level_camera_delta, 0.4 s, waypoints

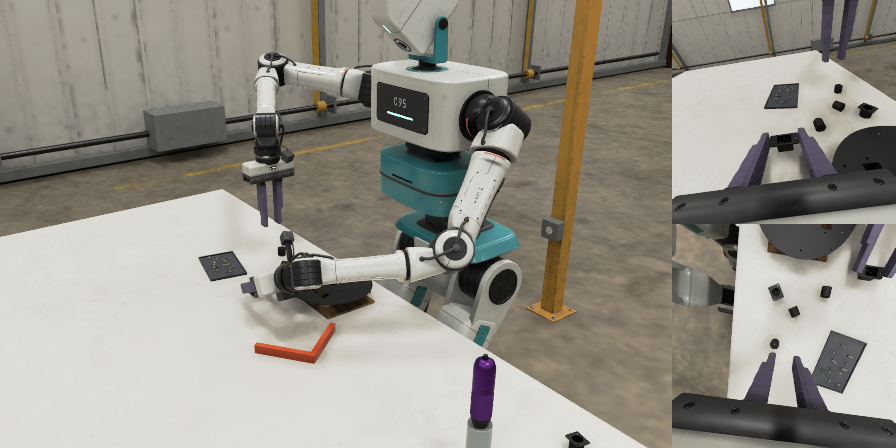R -184 644 1617, 0 100 0, -83 0 -56, 30. L -199 711 1373, -50 46 73, 82 0 57, 49. Base. Camera 751, -1 38 93, 100 2 0

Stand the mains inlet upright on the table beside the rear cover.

R500500500500501500500 L502513500500500500490 B500500500
